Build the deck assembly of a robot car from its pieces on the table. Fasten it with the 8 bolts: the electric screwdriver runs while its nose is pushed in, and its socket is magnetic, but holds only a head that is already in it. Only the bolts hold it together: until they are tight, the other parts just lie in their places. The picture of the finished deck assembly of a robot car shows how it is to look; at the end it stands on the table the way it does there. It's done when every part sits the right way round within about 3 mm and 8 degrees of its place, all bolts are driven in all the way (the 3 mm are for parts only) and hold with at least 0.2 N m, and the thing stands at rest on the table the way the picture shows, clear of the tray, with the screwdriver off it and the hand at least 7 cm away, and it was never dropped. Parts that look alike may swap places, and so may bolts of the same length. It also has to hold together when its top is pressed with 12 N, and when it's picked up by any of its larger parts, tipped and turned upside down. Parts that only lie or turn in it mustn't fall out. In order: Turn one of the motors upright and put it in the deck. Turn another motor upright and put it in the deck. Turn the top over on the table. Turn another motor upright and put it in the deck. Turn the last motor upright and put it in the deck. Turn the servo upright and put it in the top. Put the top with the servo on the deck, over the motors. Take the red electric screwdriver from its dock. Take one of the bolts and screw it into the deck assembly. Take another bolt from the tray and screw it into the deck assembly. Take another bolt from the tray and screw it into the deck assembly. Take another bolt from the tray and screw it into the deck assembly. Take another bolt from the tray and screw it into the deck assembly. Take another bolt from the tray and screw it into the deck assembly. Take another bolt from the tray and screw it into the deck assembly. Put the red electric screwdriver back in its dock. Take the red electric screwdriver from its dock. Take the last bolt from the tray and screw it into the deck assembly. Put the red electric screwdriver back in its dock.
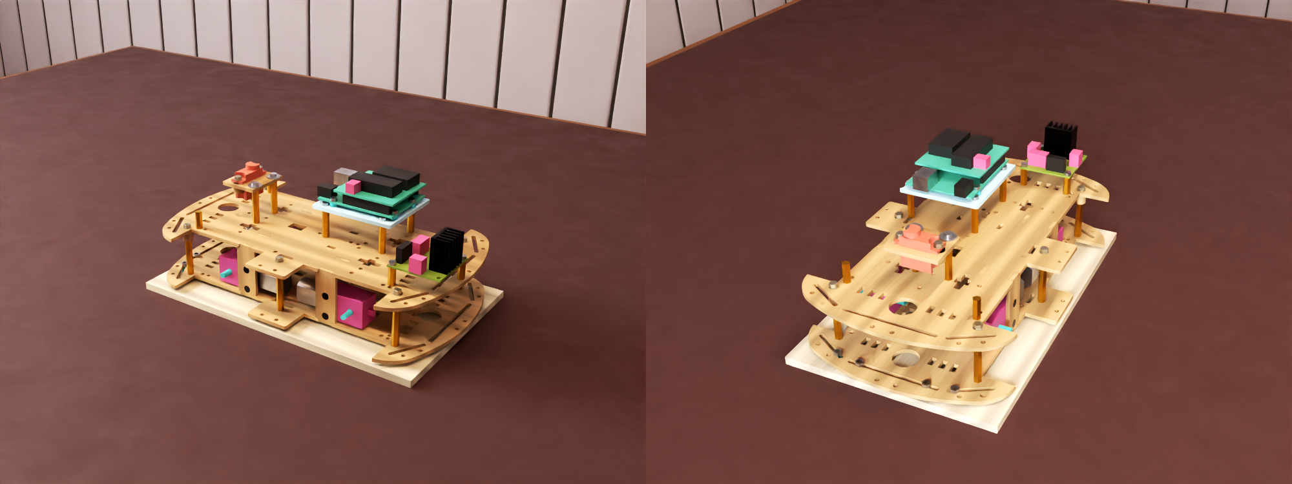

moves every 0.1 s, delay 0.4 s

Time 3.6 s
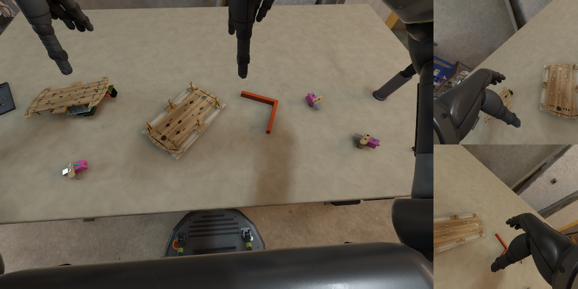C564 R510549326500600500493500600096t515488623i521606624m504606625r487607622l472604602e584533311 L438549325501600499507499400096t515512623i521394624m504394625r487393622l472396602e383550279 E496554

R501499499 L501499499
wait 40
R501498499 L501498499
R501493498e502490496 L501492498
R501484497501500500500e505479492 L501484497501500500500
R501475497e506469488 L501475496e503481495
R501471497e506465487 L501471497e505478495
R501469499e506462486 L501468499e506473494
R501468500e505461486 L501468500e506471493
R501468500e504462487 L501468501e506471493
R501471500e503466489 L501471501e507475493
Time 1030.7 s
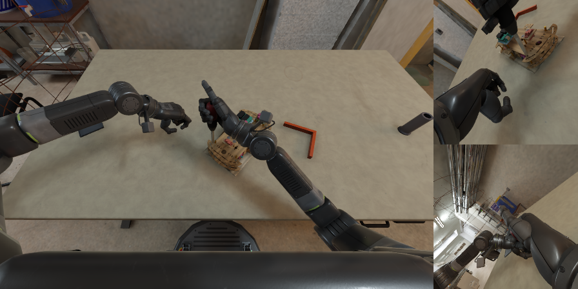C558 R482586335401491490491490599000t566594579i522534572m505529562r489528563l470556580e581623262 L464628347500600500414500449004t517467606i519439608m507456574r490460566l479461559e384568287 E500555

hold
R502499499
R502500499
R503500500
hold
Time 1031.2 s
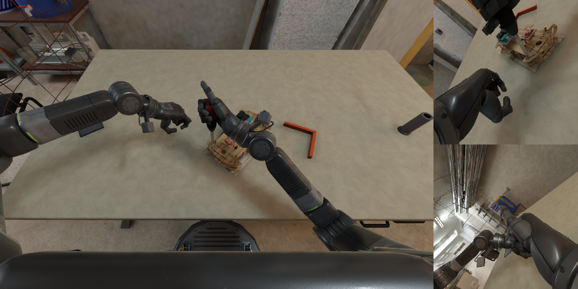C558 R482586334401491490491490599000t566594579i522534572m505529562r489528563l470556580e581623261 L464628347500600500414500449004t517467606i519439608m507456574r490460566l479461559e384568287 E500555

R501499500
R500500500
R500500499
hold
R501499499
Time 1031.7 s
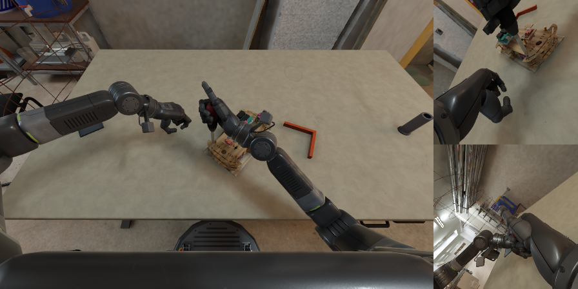C558 R482586334401491490491490599000t566594579i522534572m505529562r489528563l470556580e582623262 L464628347500600500414500449004t517467606i519439608m507456574r490460566l479461559e384568287 E500555

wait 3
R500499499
hold
Re503497501
R501499499
hold
hold
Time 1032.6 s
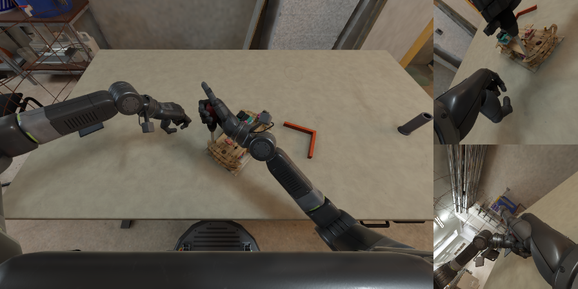C558 R482587335401491490491490599000t566594579i522534572m505529562r489528563l470556580e582623262 L464628347500600500414500449004t517467606i519439608m507456574r490460566l479461559e384568287 E500555

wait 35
R501499499
R501502499
R501505499
R500508499
hold
hold
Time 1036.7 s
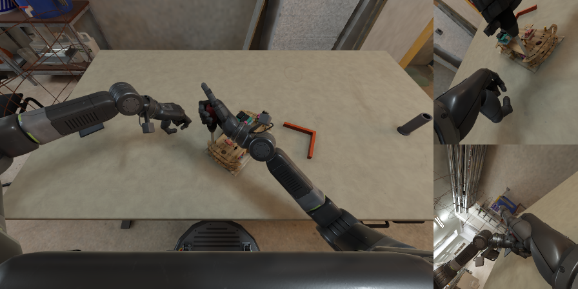C558 R482587335401491490491490599000t566594579i522534572m505529562r489528563l470556580e583622262 L464628348500600500414500449004t517467606i519439608m507456574r490460566l479461559e384568287 E500555

R500503500
hold
hold
hold
hold
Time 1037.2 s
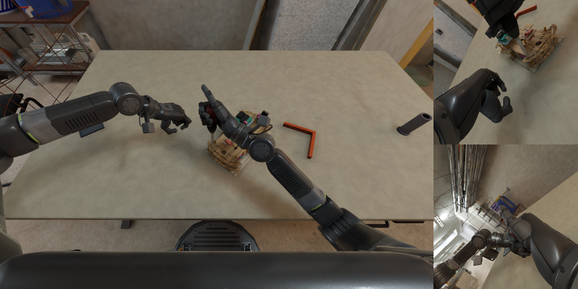C558 R482589335401492490491489599000t566594579i522534572m505529562r489528563l470556580e584622263 L464628348500600500414500449004t517467606i519439608m507456574r490460566l479461559e384568288 E500555

hold
hold
hold
hold
hold
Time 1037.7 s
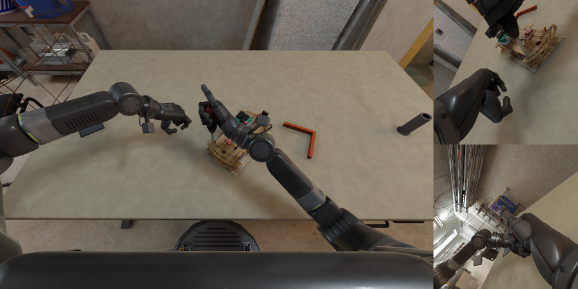C558 R482589335401492490491489599000t566594579i522534572m505529562r489528563l470556580e583622263 L464628348500600500414500449004t517467606i519439608m507456574r490460566l479461559e384568288 E500555

hold
hold
hold
hold
hold
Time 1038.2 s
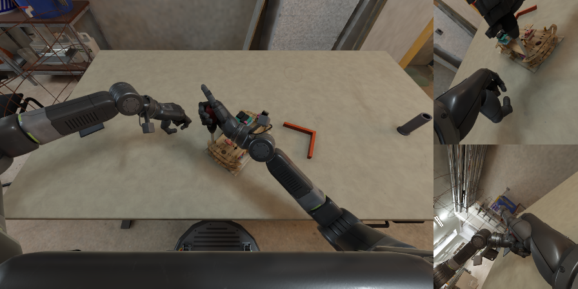C558 R482589335401492490491489599000t566594579i522534572m505529562r489528563l470556580e583622263 L464628348500600500414500449004t517467606i519439608m507456574r490460566l479461559e384568288 E500555

hold
R500503500
hold
R500503499
hold
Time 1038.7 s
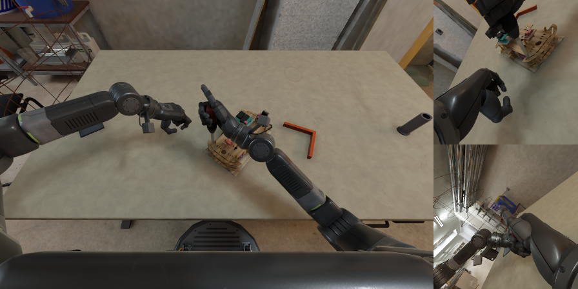C558 R482589335401492490491490599000t566594579i522534572m505529562r489528563l470556580e584622263 L464628348500600500414500449004t517467606i519439608m507456574r490460566l479461559e384568288 E500555

R501503499
hold
hold
R500503500
hold
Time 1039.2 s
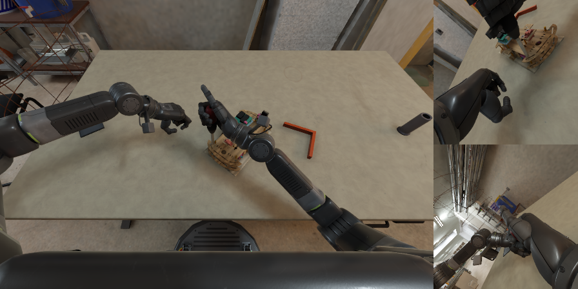C558 R482589335401492490491490599000t566594579i522534572m505529562r489528563l470556580e583622263 L464628348500600500414500449004t517467606i519439608m507456574r490460566l479461559e384568288 E500555

hold
hold
hold
hold
hold
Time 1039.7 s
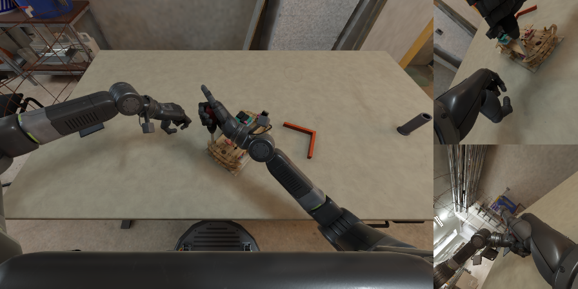C558 R482589335401492490491489599000t566594579i522534572m505528562r489528563l470556580e584622263 L464628348500600500414500449004t517467606i519439608m507456574r490460566l479461559e384568288 E500555

hold
Ri500500498r500502497e504499501
R501504499
L500499500
hold
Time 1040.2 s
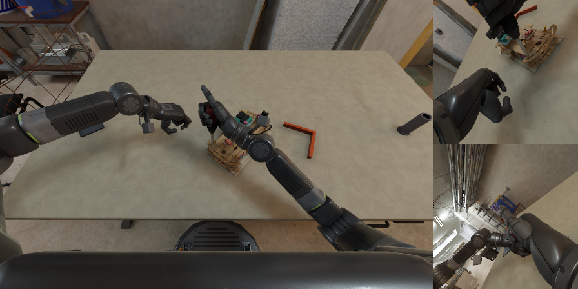C558 R481589335401492490491490599000t566594579i522534572m505528562r489528563l470556580e584622263 L464628348500600500414500449004t517467606i519439608m507456574r490460566l479461559e384568288 E500555

hold
hold
hold
hold
hold
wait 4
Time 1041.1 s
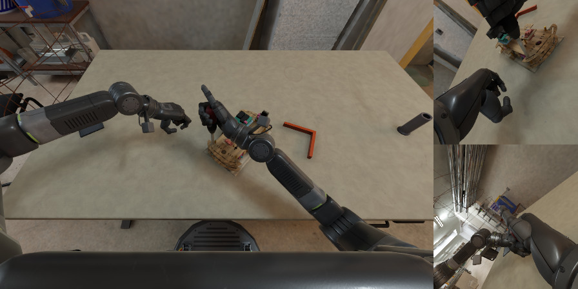C558 R482589335401492490491489599000t566594579i522534572m505528562r489528563l470556580e585622263 L464628348500600500414500449004t517467606i519439608m507456574r490460566l479461559e384568288 E500555

hold
R500499499
R502484499
R503470499
R503466499
R501479499
R501489499
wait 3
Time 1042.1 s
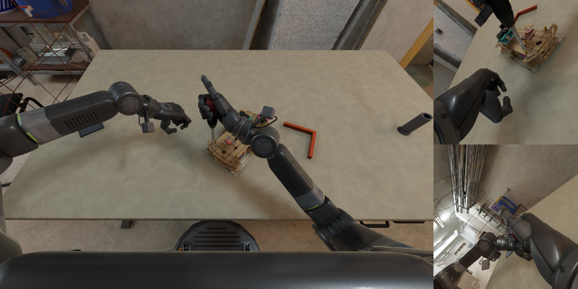C558 R482580334401491490491490599000t566594579i522534572m505528562r489528563l470556580e580623263 L464628348500600500414500449004t517467606i519439608m507456574r490460566l479461559e384568287 E500555

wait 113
R501498499 L500499499
R504489500 L491500501500496500500
R509477502 L478501504500491500500
R520469504500502499500 L464503507500486500500
R531469506500503499500 L455504509500483500500
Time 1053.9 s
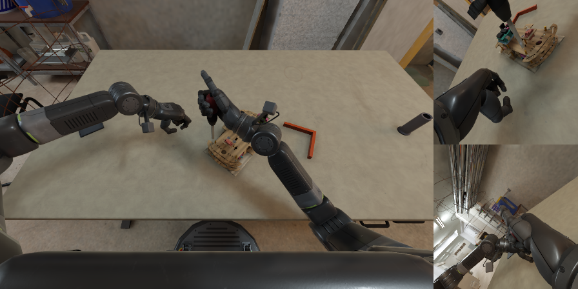C558 R482578334401491490491490599000t566594579i522534572m505528562r489528563l470556580e578623263 L464628348500600500414500449004t517467606i519439608m507456574r490460566l479461559e384568287 E500555

R541477509500504500500 L451504511500482500500
R547487511500505500500 L452504512500481500500
R550495512500506500500 L452505512500481501500
R550498513501506500500 L452504512500481501500e490493485
R550499513501506500500 L450503512501481501500
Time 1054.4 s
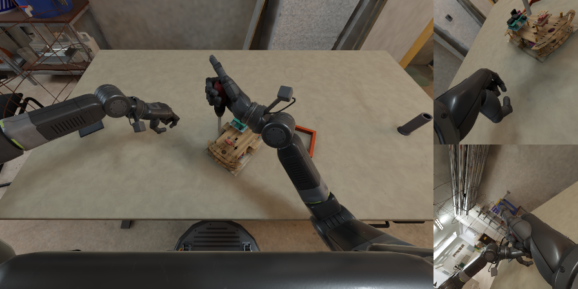C558 R490568337401491493494490599000t566594579i522534572m505528562r489528563l470556580e580622266 L451630350500600499424500435004t517467606i519439608m507456574r490460566l479461559e379567281 E500555

R551499513500506500500 L451502511501481500500
R551499513500506499500 L451503510500481500500
R551498513500506499500 L450503510500481500500
R550498513500507500500 L451504511500481501500
R549499512500507500500 L451505511500481501500
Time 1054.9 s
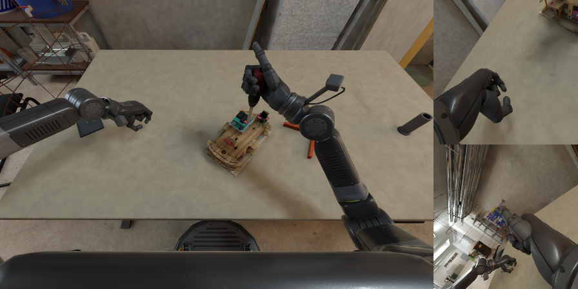C558 R514565344400491503504490599000t566594579i522534572m505528562r489528563l470556580e598615263 L425632357500600499450500413004t517467606i519439608m507456574r490460566l479461559e373564272 E500555

R549499511500506500500 L451505511500481500500
R550498511500506500500 L450504511501481500500e500499501
R549498512500506499500 L450505511500481501500
R547498513500506499500 L450505511500481501500
R538499511500505500500 L451506511500481501500
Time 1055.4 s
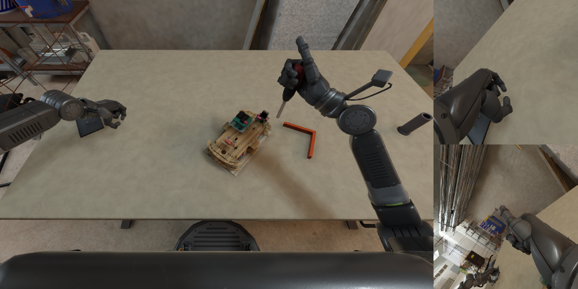C558 R540565351401491514515490598000t566594579i522534572m505528562r489528563l470556580e609609256 L400635362501600499482499402004t517467606i519439608m507456574r490460566l479461559e371564268 E500555

R528499508500504500500 L452506510500482501500
R515499504 L461504509500485501500
L471502507501489500500
R501499499 L484500504501494500500
hold
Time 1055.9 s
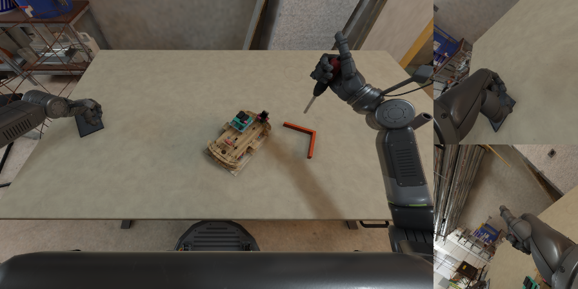C558 R563565358403491524525490596000t566594579i522534572m505528562r489528563l470556580e612608253 L374638368501600499515499401004t517467606i519439608m507456574r490460566l479461559e372565270 E500555

L500499500500499501500
hold
hold
hold
hold
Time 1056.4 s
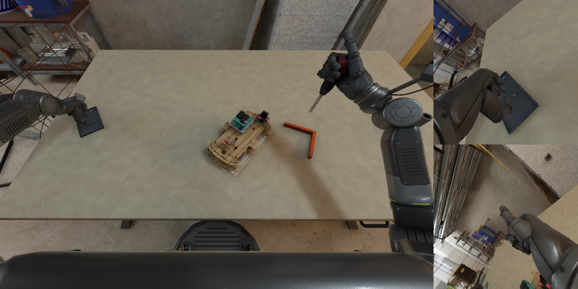C558 R567565359404491526527490596000t566594579i522534572m505528562r489528563l470556580e612608253 L362640371501600500531499405004t517467606i519439608m507456574r490460566l479461559e375567273 E500555

hold
L500498499
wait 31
L503503500500502500500
L508512502500504500500
L510517502500505500500
L507516502
L503510501
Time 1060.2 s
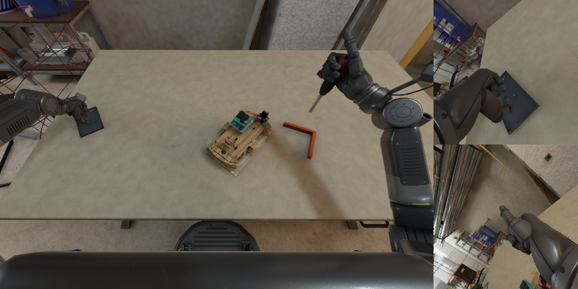C558 R567565359404491526527490596000t566594579i522534572m505528562r489528563l470556580e612608253 L362640371501600500532499405004t517467606i519439608m507456574r490460566l479461559e375567274 E500555

hold
hold
hold
hold
hold
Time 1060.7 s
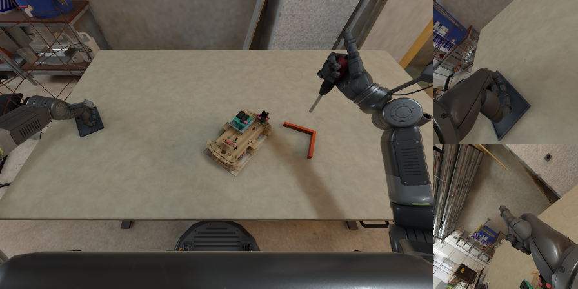C558 R567565359404491526527491596000t566594579i522534572m505528562r489528563l470556580e612608253 L365647372501600499527499404004t517467606i519439608m507456574r490460566l479461559e377571276 E500555

L500499499
L500500499
L500502499
L501502499
L501502499i499500500
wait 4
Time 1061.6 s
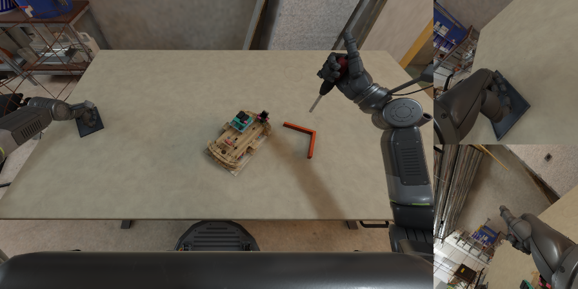C558 R567565359404491526527490596000t566594579i522534572m505528562r489528563l470556580e612608253 L364648372501600500527500404004t517467606i519439608m507456574r490460566l479461559e377571276 E500555

Li500499501
Lt501501500
Lt501500500i500500501
Lt500497499i500503499m499500499r500500499
Lt500494498i500505498m500500497r500500497l500500497
L500501498t500494498i501505498
Lm500500497r500500497l501500497
Lt500497499i500502500m500500497r500500497l501499498
Li500502500m500500497l501499498
Lt500498499i500502500m500500497r500500497l500500498
Lt500498500i500503500m500500497l500500498
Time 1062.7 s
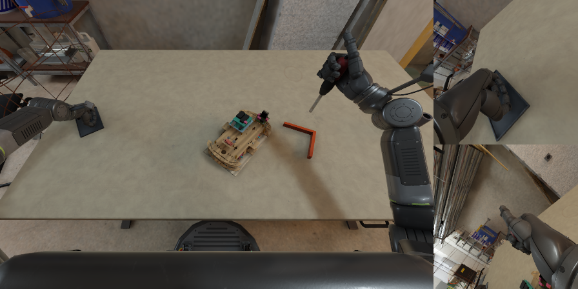C558 R567565359404491526527491596000t566594579i522534572m505528562r489528563l470556580e612608253 L364648372501600500527500404000t518461604i519444605m507457571r490460563l479461556e377571276 E500555

Lm500500497r500499497l500500498
Lm500500497l500499498
Lt501496499i501504499m500499498
Lr500499499l500499499
Lm500499499
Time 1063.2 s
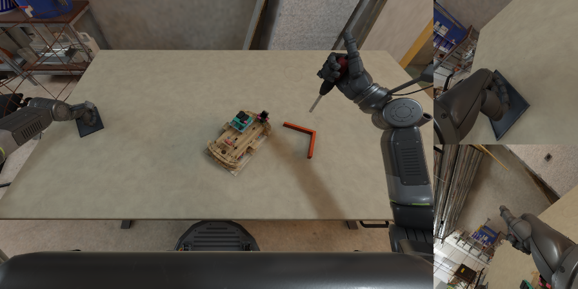C558 R567565359404491526527490596000t566594579i522534572m505528562r489528563l470556580e612608253 L364648372501600500527500404000t518459604i519446606m507456566r490460559l479460553e377571276 E500555

L501501499t500496498i500505498r499499499
Lr499499499
hold
Lr500499499e505523493
Li501504498
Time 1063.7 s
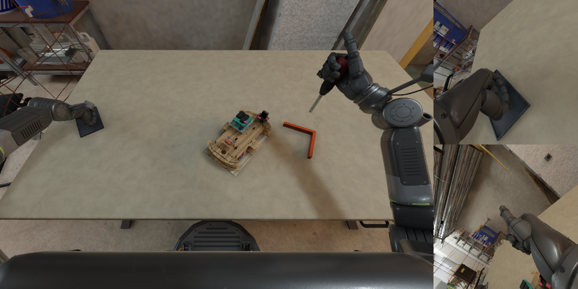C558 R567565359404491526527490596000t566594579i522534572m505528562r489528563l470556580e612608253 L364648372501600500527500404000t518459605i519446607m507455563r490458557l478459551e377571276 E500555

L499501498500500500500t500497499i500503499
L499500498t500498499i500502499
Lt500499499m500500501r500500501l500500501
Li500501499m500500502r500501502
L500499499t500499500m500501503r500501503l501501502
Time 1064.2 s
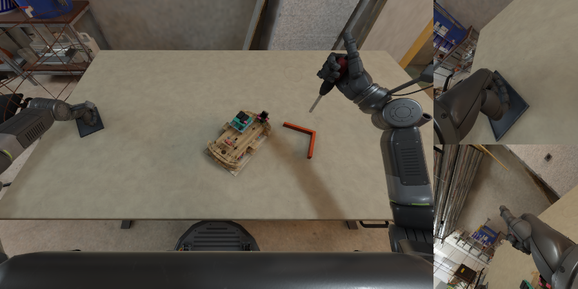C558 R567565360404491526527490596000t566594579i522534572m505528562r489528563l470556580e611608253 L365648372501600500527500404000t518459605i519446607m507455563r490457556l478458551e378576275 E500555

L500498499i500501500m500501503l501501502
L500497499r500500502
L500495499m500500502l500500502
L500493499m500500502r500500501
L500491499r500501501
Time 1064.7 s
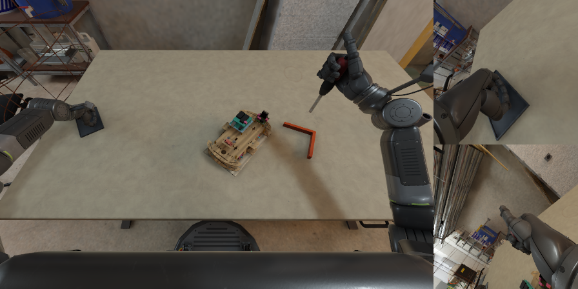C558 R567565359404491526527491596000t566594579i522534572m505528562r489528563l470556580e611608253 L365648372501600500527499404000t518459605i519446607m507456565r490458558l479459553e378577274 E500555

Ll500501501
L500496499m500500501r500500501
hold
hold
hold
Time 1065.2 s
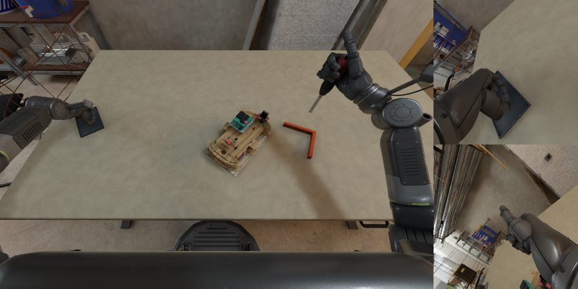C558 R567565359404491526527490596000t566594579i522534572m505528562r489528563l470556580e612608253 L365646372501600500527500404000t518459606i519446607m507456568r490459561l478459555e377576273 E500555

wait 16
Lt499500500
hold
hold
hold
hold
hold
hold
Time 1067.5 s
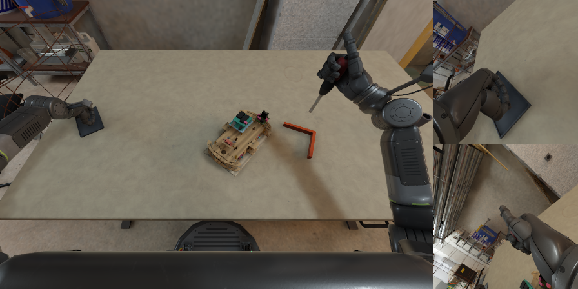C558 R567565359404491526527490596000t566594579i522534572m505528562r489528563l470556580e612608253 L365645371501600500527500404000t517459606i519446607m507456569r490459561l478460556e377576273 E500555

Lt501500500
hold
hold
hold
hold
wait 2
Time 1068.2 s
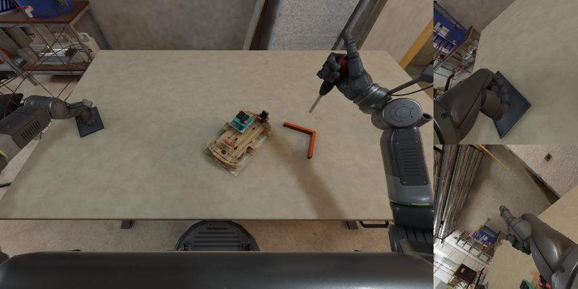C558 R567565359404491526527490596000t566594579i522534572m505528562r489528563l470556580e612608253 L365645371501600500527500404000t518460606i519446607m507456569r490459561l478460556e377576273 E500555

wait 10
L501495500
L502485500
L503472500
L505462499
L508456498
L512451499
L520452500500501500500
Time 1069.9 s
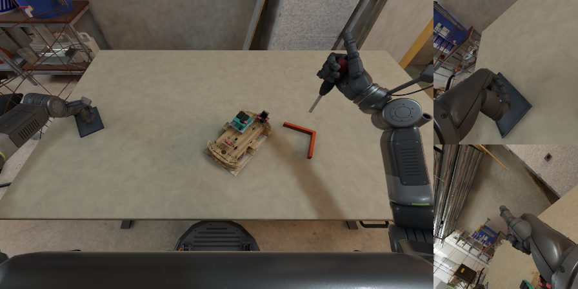C558 R567565359404491526527491596000t566594579i522534572m505528562r489528563l470556580e612608253 L365642372501600500527500404000t518460606i519446607m507456569r490459561l478460556e377575273 E500555

L533459500499504500500
L543471499498507500500
L550483500498508500500
L554493499498509500500e504500510
L556497499499509500500
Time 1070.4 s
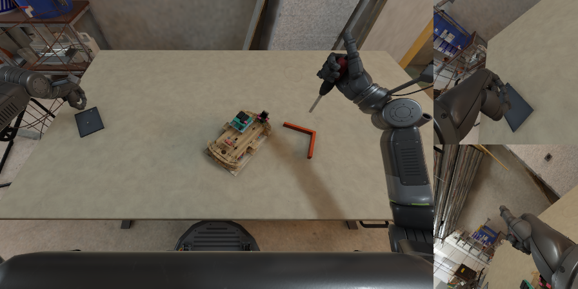C558 R567565360404491526527490596000t566594579i522534572m505528562r489528563l470556580e612608253 L372620372500600500526500403000t518460606i519446607m507456569r490459561l478460556e373568270 E500555

L557499499499509500500
L557499500499508500500
L555499501498508500500
L555499501498508500500
L555499501499508500500e517504521
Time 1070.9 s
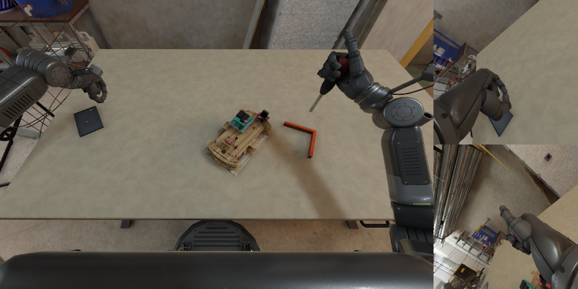C558 R567564359404491526527491596000t566594579i522534572m505528562r489528563l470556580e612607253 L398613371500600498511498401000t518460606i519446607m507456569r490459561l478460556e374566273 E500555

L554499500499508500500
L554499500499509500500
L554500499499509500500
L554498500499508500500
L554498499499508500500
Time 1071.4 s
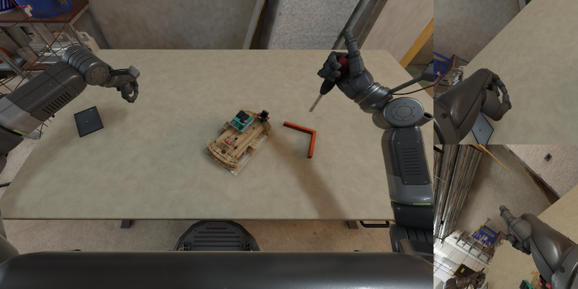C558 R567565359404491526527491596000t566594579i522534572m505528562r489528563l470556580e612608253 L426613372499600495497495400000t518460606i519446607m507456569r490459561l478460556e381570283 E500555

L553499499499508500500e528501523
L554499499499508500500
L554498499499508500500
L554499497499509500500
L553498497499509500500
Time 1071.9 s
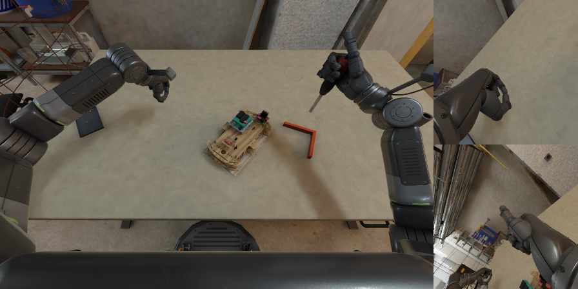C558 R567565359404491526527491596000t566594579i522534572m505528562r489528563l470556580e611608253 L453613373497600493482493402000t518460606i519446607m507456569r490459561l478460556e393573295 E500555

L555497498499508500500
L554497499499508500500e541496518
L555499499499508500500
L555499500500508500500
L554499500500508500500t499500500
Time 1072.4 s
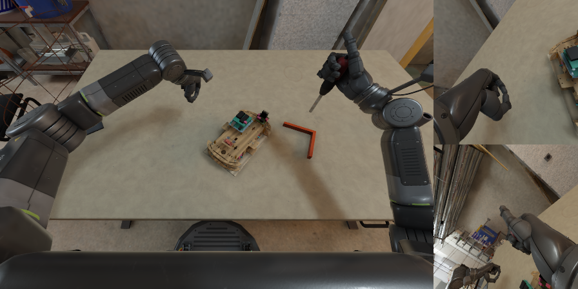C558 R567565359404491526527491596000t566594579i522534572m505528562r489528563l470556580e611608253 L481613372496600491468490406000t518460606i519446607m507456569r490459561l478460556e410574306 E500555

L553498500499509500500
L553499499499508500500
L551503498499508500500e548492503
L549510498499509500500e546488501
L541517499500509499500e540486499
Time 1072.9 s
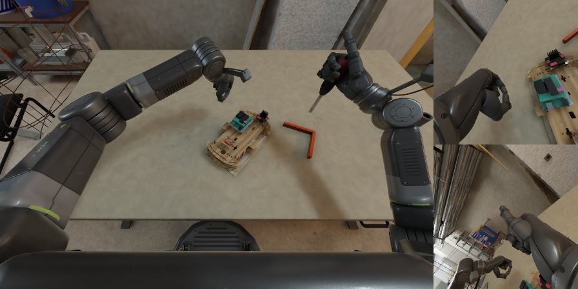C558 R567565359404491526527491596000t566594579i522534572m505528562r489528563l470556580e611608253 L509613373494599490455488411000t518460606i519446607m507456569r490459561l478460556e432573314 E500555

L527525500500508499500e529491498
L513528500500507499500
L504526500500505500500e512506497
L500517500500503499500
L499508500
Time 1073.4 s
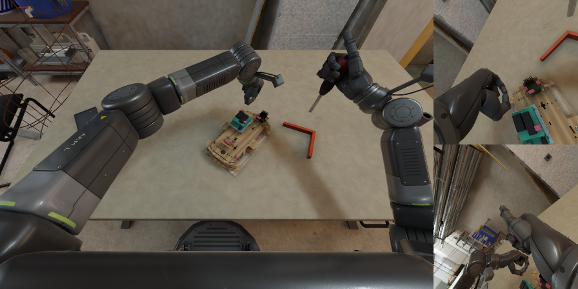C558 R567565359404491526527490596000t566594579i522534572m505528562r489528563l470556580e611608253 L533619373491599489442486420000t517460606i519446607m507456569r490459561l478460556e456568315 E500555

hold
L499499499500500500500t501499500
hold
hold
hold
